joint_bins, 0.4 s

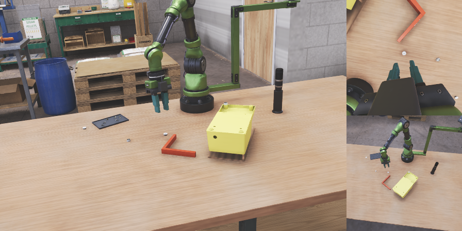R joints 37 8 -8 124 -4 54 -88, 248 -217 118, 11 4 -99, 36 -93 0, 30. Camera 1510 -410 604, -91 17 -38, 21 97 -7

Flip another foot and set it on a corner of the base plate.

132 153 131 140 154 86 125 82
